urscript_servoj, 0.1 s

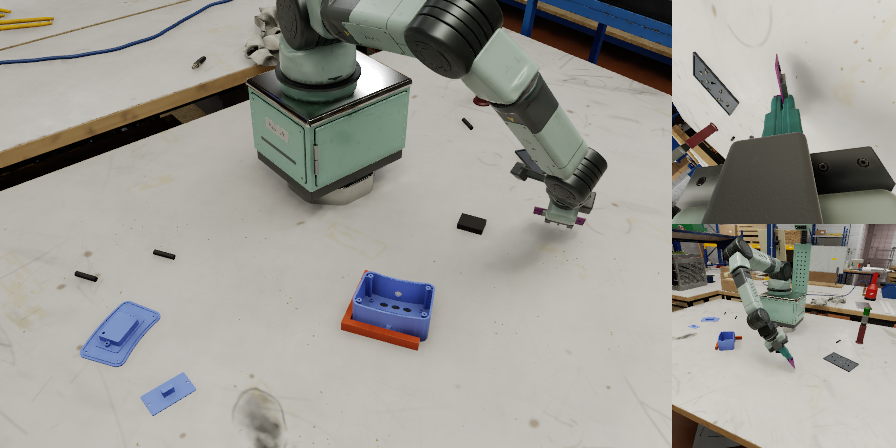R joints 10 70 38 95 -2 34 -18, 421 223 60, -28 52 -80, 38 -71 -60, 1. Camera 875 -688 816, -59 48 -65, 63 78 0
servoj([0.1821, 1.2206, 0.6592, 1.6535, -0.0363, 0.5958, -0.3117])
rq_move(252)

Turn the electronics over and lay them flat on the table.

servoj([0.3087, 1.3402, 0.7447, 1.5888, -0.0087, 0.7039, -0.4280])
rq_move(247)
